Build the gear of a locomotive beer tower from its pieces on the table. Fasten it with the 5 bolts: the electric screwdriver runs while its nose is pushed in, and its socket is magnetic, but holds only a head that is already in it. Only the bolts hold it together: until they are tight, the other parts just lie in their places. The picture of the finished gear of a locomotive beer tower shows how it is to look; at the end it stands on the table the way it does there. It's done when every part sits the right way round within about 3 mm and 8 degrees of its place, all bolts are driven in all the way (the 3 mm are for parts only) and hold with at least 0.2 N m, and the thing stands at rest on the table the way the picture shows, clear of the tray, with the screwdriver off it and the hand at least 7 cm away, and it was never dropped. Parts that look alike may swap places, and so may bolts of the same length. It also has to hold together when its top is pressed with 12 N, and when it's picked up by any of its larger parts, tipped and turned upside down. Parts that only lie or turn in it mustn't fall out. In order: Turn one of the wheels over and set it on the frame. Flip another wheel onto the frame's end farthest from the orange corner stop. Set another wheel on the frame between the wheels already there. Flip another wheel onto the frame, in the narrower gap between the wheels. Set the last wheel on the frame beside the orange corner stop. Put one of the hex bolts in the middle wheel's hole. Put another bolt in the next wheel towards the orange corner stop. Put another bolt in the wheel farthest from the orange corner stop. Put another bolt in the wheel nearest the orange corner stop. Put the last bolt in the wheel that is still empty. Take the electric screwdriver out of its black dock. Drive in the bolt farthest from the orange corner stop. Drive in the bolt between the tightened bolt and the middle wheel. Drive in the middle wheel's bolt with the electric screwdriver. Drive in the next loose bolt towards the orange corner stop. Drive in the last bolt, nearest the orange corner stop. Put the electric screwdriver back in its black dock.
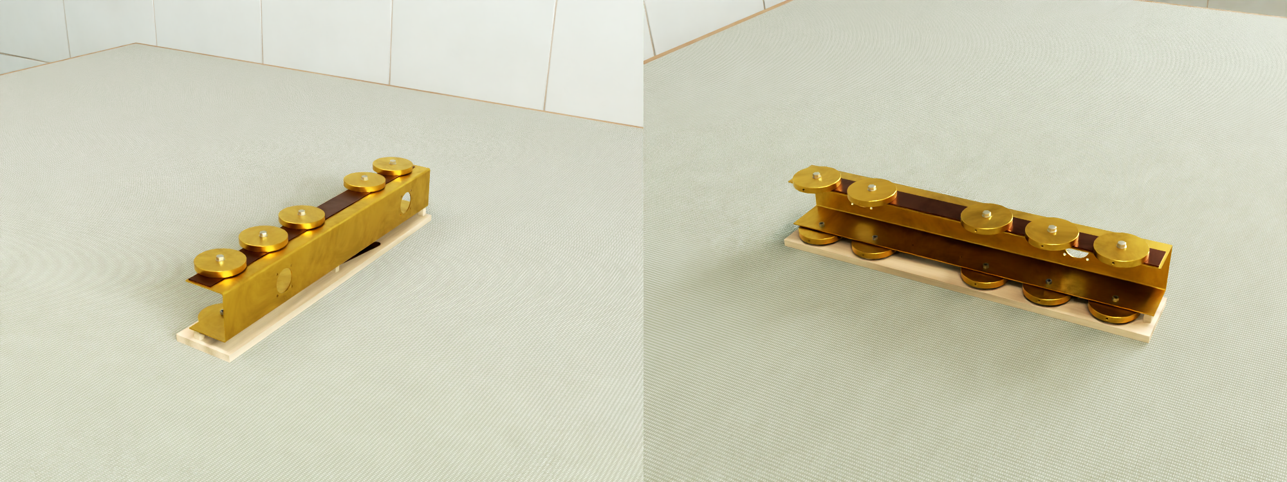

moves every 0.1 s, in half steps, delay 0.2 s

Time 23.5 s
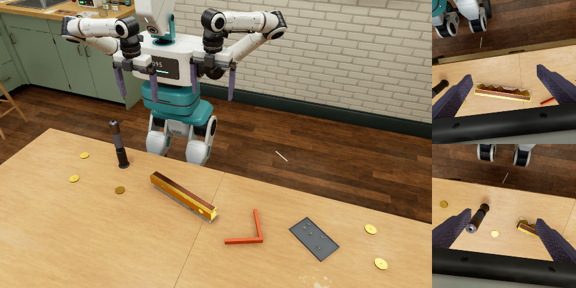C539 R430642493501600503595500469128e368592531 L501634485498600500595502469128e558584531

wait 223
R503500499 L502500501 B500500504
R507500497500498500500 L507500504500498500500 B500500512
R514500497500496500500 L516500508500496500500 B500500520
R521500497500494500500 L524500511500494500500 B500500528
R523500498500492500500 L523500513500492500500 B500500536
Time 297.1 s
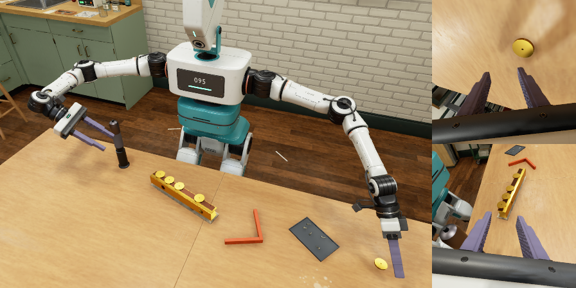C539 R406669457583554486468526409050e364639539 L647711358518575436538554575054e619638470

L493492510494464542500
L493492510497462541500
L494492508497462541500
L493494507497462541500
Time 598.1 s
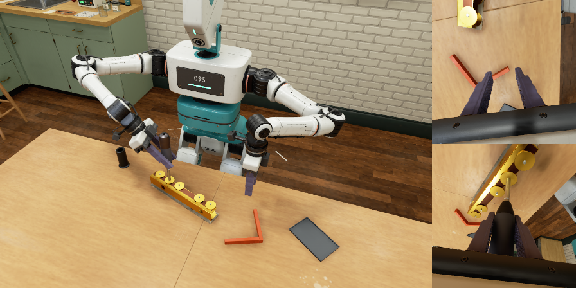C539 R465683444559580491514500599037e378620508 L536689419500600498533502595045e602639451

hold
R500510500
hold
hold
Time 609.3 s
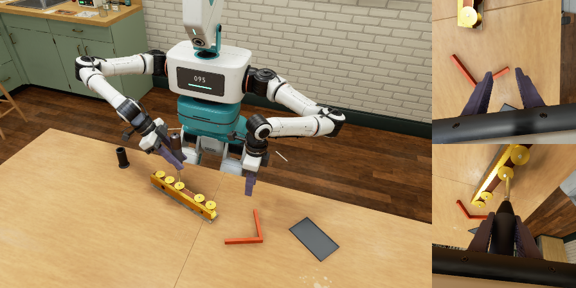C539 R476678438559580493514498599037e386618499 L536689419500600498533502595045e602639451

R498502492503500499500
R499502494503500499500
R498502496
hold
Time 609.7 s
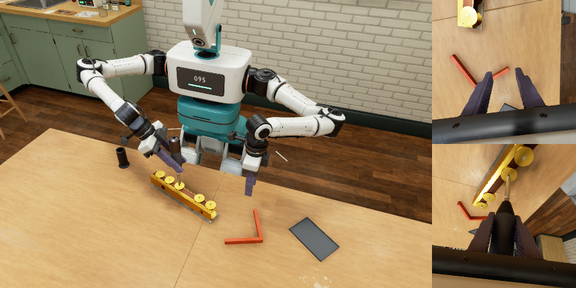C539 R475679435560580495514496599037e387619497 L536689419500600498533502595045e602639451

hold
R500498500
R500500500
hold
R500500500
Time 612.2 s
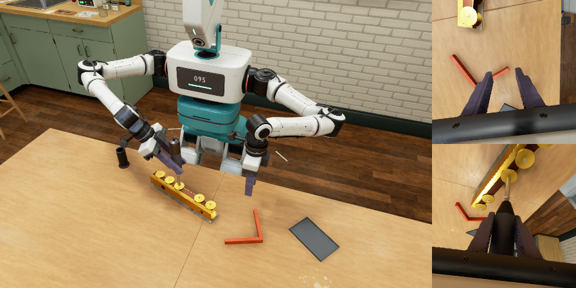C539 R475681435560580500507495600037e388621496 L536689419500600498533502595045e602639451

R501498506499474497500
R499498504500474500500
R499498504500476500500
R499498504498476499500
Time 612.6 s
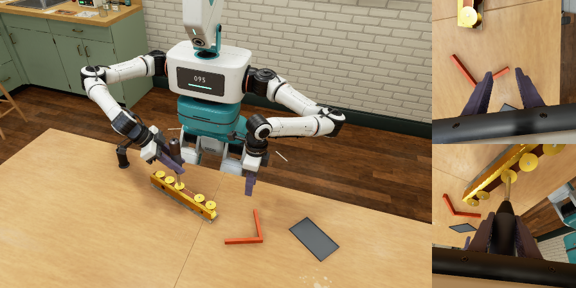C539 R476681436560579511487496599037e393624492 L536689419500600498533502595045e602639451

R499498504498476499500
R499498504498476499500
R498498503500484500500
R499498502500494500500
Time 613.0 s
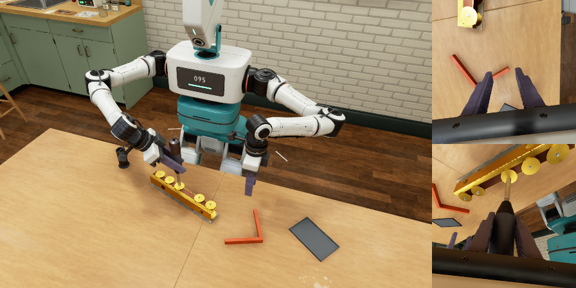C539 R475681437557579522469496595037e398626488 L536689419500600498533502595045e602639451

hold
hold
hold
hold
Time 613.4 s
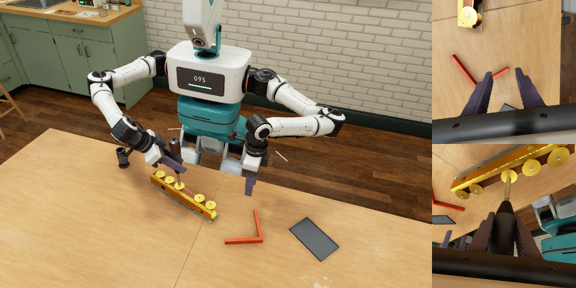C539 R475681437557579524466496594037e399626487 L536689419500600498533502595045e602639451

hold
R500498500
hold
hold
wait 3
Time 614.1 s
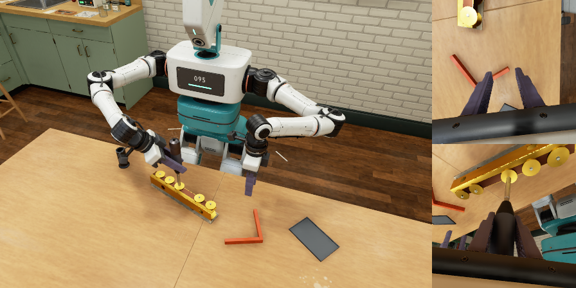C539 R475681437557579524466496594037e399626487 L536689419500600498533502595045e602639451

hold
hold
R499496502497500501500
R501496503496500499500
R499496504496500499500
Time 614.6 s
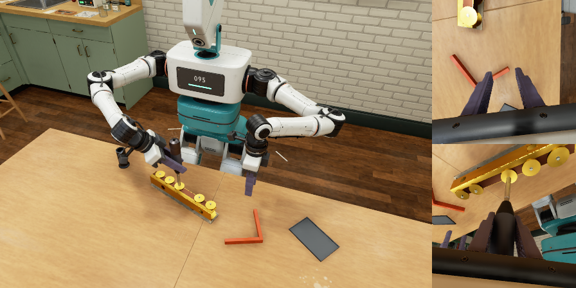C539 R475681437557579523466497594037e398626487 L536689419500600498533502595045e602639451

hold
R499498504497500501500
R501498506497500501500
hold
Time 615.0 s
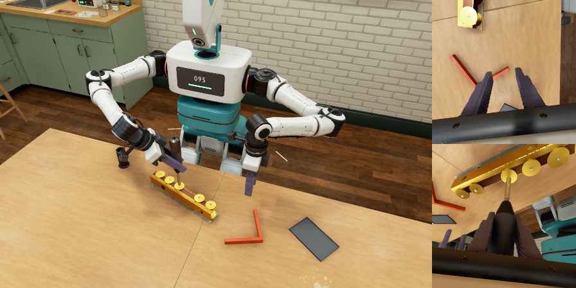C539 R476681438557580521466499594037e397626488 L536689419500600498533502595045e602639451

R498498499
R498500499
hold
R500500500
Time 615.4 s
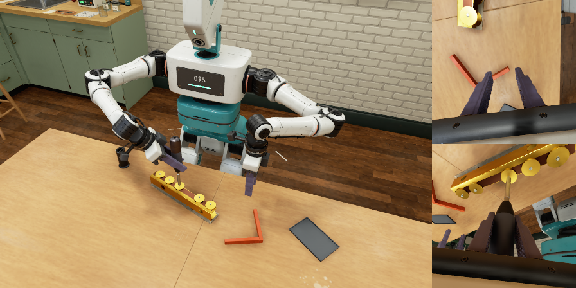C539 R476681439557580521466500594037e396626489 L536689419500600498533502595045e602639451

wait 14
R500498500
R500496500
hold
hold
hold
R500498500
hold
R500500500
hold
hold
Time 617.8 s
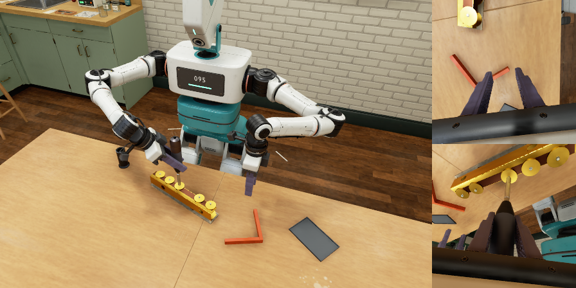C539 R476681439557580521466500594037e396626489 L536689419500600498533502595045e602639451

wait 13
R500498500
R500496500
hold
hold
R500498500
hold
hold
R498500499
hold
R500500500
hold
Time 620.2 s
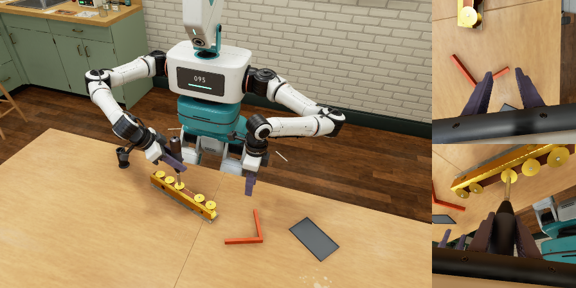C539 R475681438557580520466500594037e396626489 L536689419500600498533502595045e602639451

hold
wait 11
R502502501
R502504501
R502508501
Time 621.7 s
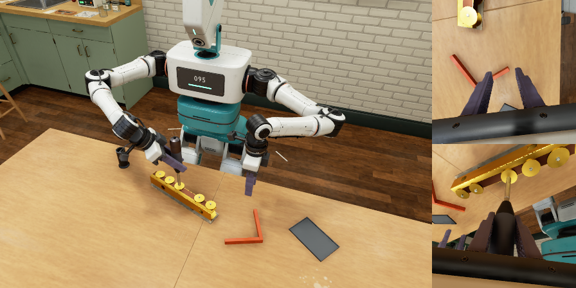C539 R476681438557580520466500594037e396626489 L536689419500600498533502595045e602639451

R502510501
R500508500
R500508500
hold
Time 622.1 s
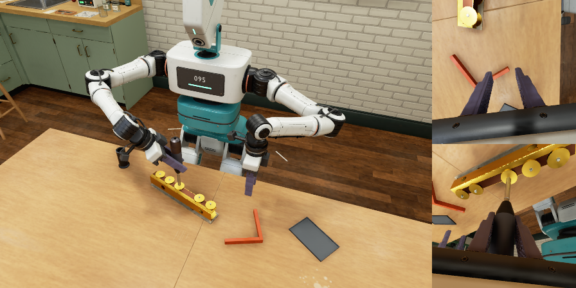C539 R476681438556580520466500594037e396626488 L536689419500600498533502595045e602639451

hold
hold
hold
hold
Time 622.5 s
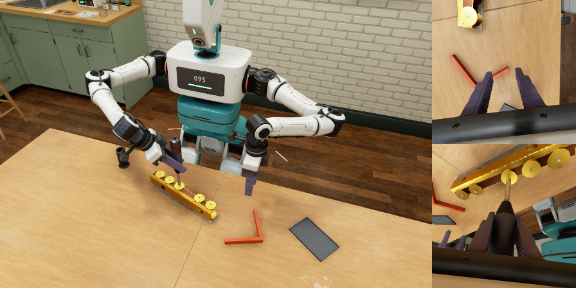C539 R476682438556580520466500594037e396626488 L536689419500600498533502595045e602639451

hold
hold
R502508501
hold
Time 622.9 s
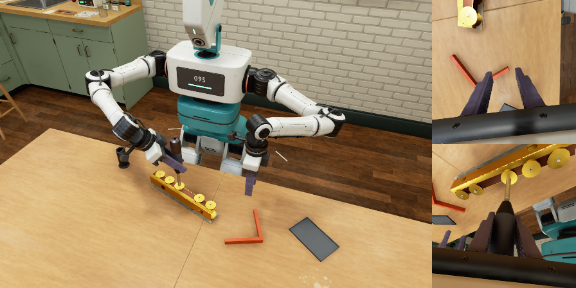C539 R476682438556580520466500594037e396626488 L536689419500600498533502595045e602639451

hold
hold
hold
R502508501
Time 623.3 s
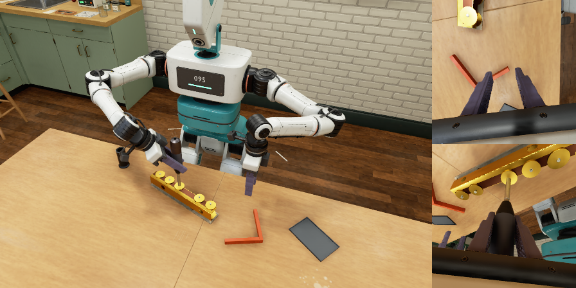C539 R476682438556580520466500594037e397626488 L536689419500600498533502595045e602639451

hold
hold
hold
hold
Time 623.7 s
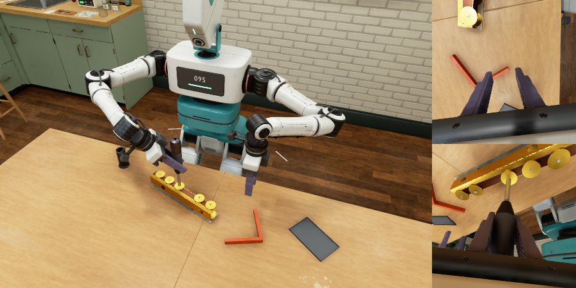C539 R476682438556580520466500594037e397626488 L536689419500600498533502595045e602639451

hold
R502508501
hold
hold
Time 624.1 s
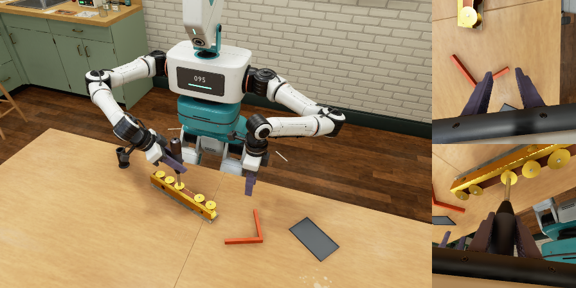C539 R476682438556580520466500594037e397626488 L536689419500600498533502595045e602639451

R502508501
hold
R502508501
hold
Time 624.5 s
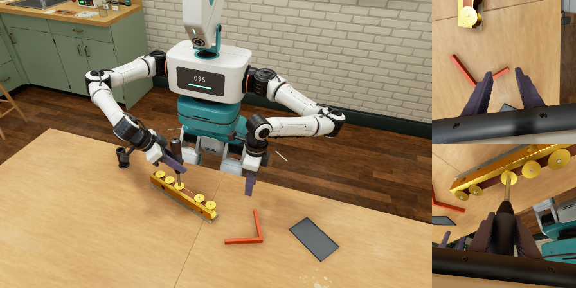C539 R476682438556580520466500594037e397626488 L536689419500600498533502595045e602639451

R500510500
hold
hold
hold
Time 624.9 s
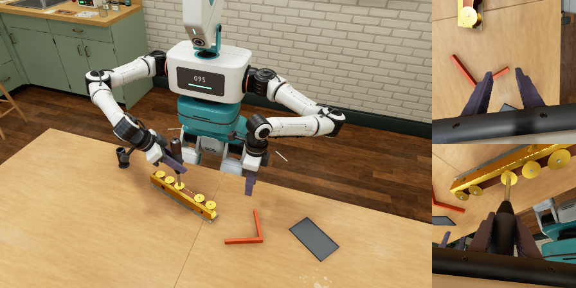C539 R476683438556580520466500594037e397627488 L536689419500600498533502595045e602639451

hold
R502508501
hold
hold
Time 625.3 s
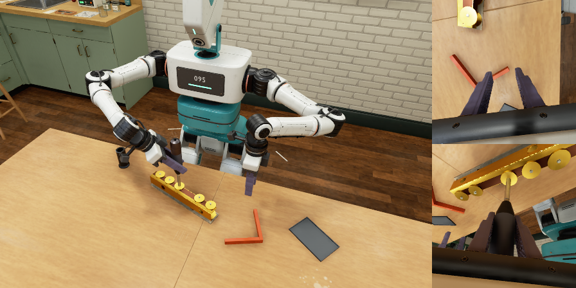C539 R476683438556580520466500594037e397627488 L536689419500600498533502595045e602639451

R502508501
hold
hold
R500510500
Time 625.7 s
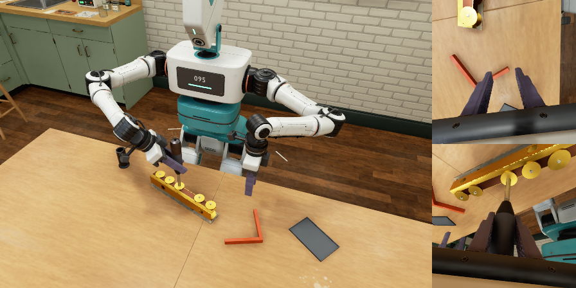C539 R476683438556580520466500594037e397627488 L536689419500600498533502595045e602639451

hold
hold
R502508501
hold
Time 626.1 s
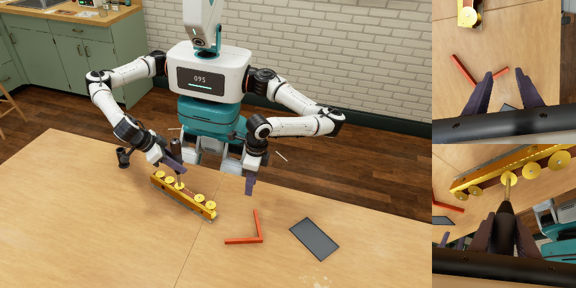C539 R476683438556580521466500594037e397627488 L536689419500600498533502595045e602639451

hold
hold
hold
hold
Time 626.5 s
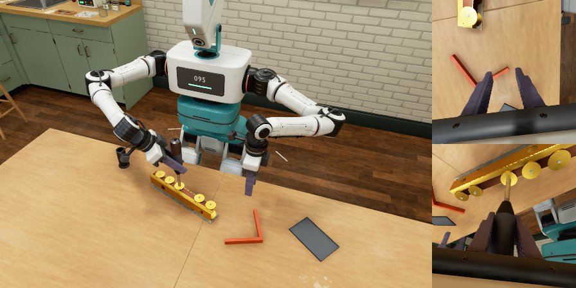C539 R476683438556580520466500594037e396627488 L536689419500600498533502595045e602639451

hold
hold
hold
hold
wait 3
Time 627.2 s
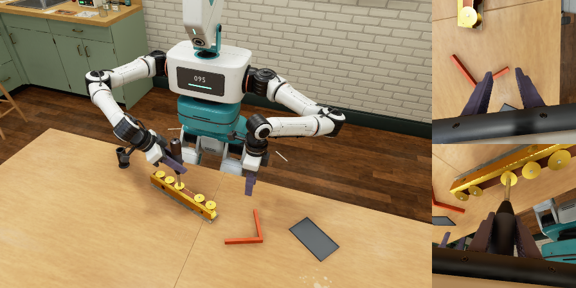C539 R476683438556580520466500594037e396627488 L536689419500600498533502595045e602639451

hold
hold
hold
hold
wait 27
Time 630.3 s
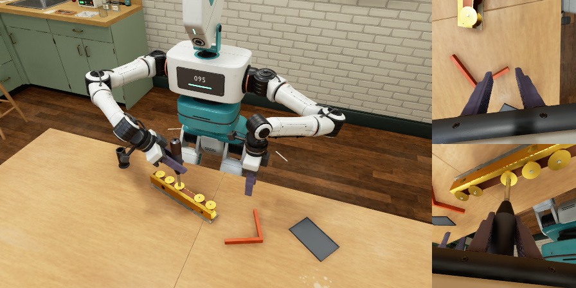C539 R476683438556580520466500594037e396627488 L536689419500600498533502595045e602639451

hold
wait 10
R500506500
R500500500
R500494500
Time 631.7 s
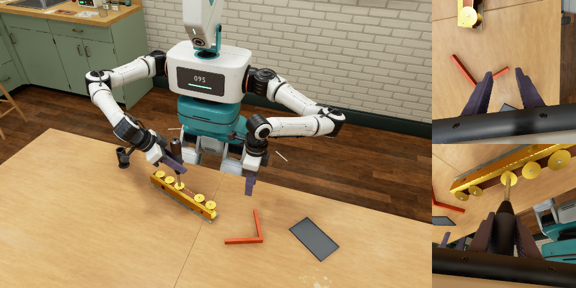C539 R476683438556580520466500594037e396627488 L536689419500600498533502595045e602639451

R502490501
R502488501
R502482501
R503476499500502500500
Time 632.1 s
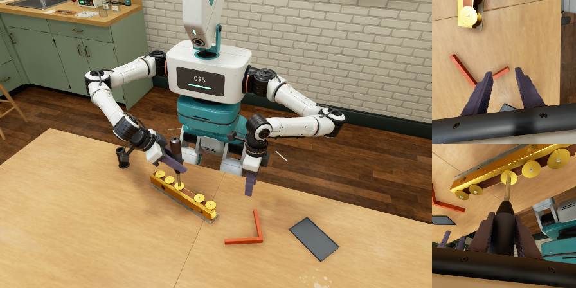C539 R476682438556580520466500594037e396626489 L536689419500600498533502595045e602639451

R508480496500506500500
R517480489500510500500
R528482483499518502500
R538486475499526502500
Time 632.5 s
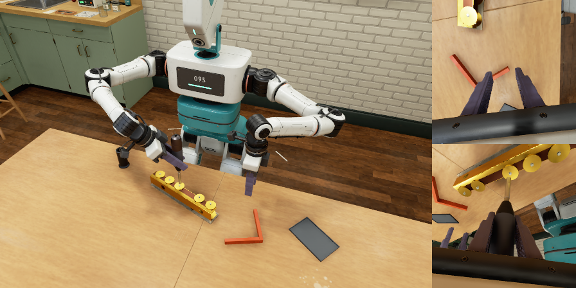C539 R478677437557580518470500595037e397624488 L536689419500600498533502595045e602639451

R545492472499530502500
R548494472498532499500
R547496473498530499500
R541500474498528499500
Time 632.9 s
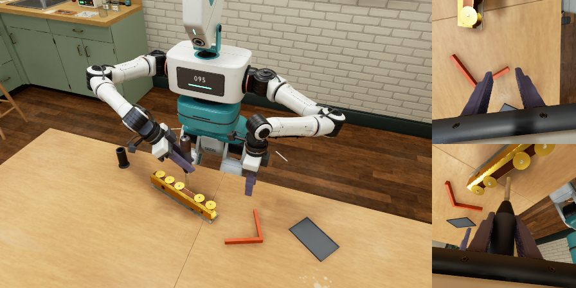C539 R487676432559581505492500600037e400620487 L536689419500600498533502595045e602639451

R535502476499526497500
R527504482499520497500
R517508489498512499500
R509508494498508499500
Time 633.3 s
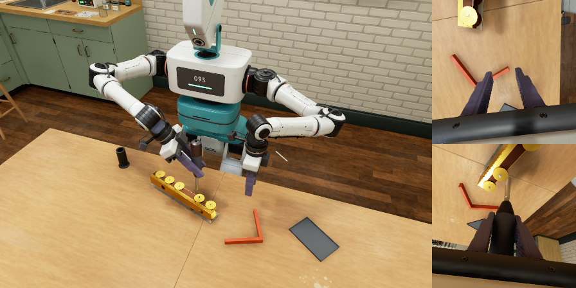C539 R495677427559580493511500599037e403618486 L536689419500600498533502595045e602639451

hold
hold
hold
R500498500
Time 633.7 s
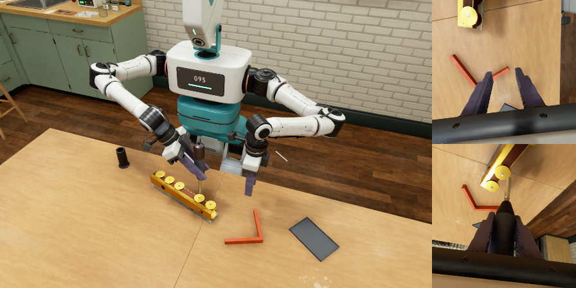C539 R496678426559580491514501599037e403618486 L536689419500600498533502595045e602639451

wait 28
R498498499
R499498494
R499498490
R498498489
R498500489
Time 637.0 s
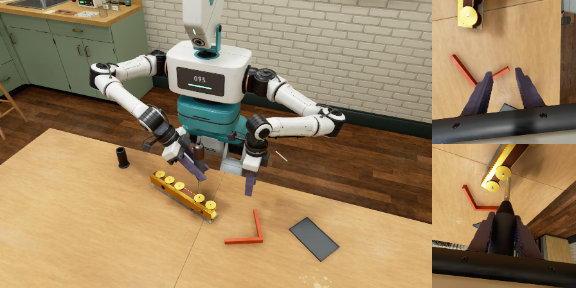C539 R496678425559580491514501599037e404618485 L536689419500600498533502595045e602639451

R498500492
R498500492
R499502494
R499502497
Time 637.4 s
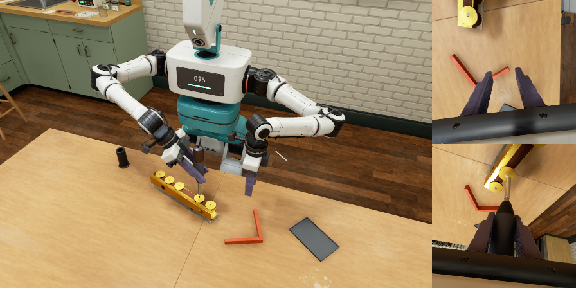C539 R496679422559580491514501599037e405619485 L536689419500600498533502595045e602639451

R499502497
hold
R499500502
hold
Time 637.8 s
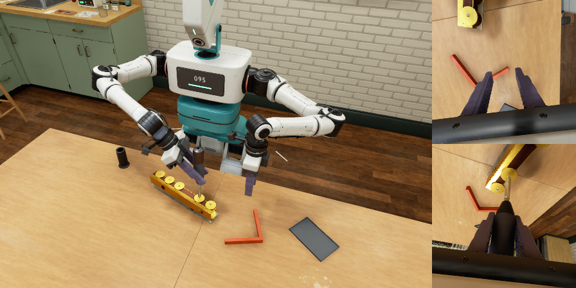C539 R496680422559580491514501599037e405620484 L536689419500600498533502595045e602639451

hold
R498498499
R498500499
hold
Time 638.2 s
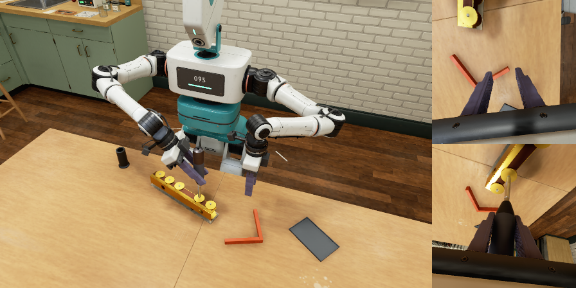C539 R496680422559580491514501599037e405620484 L536689419500600498533502595045e602639451

R500500500
hold
hold
hold
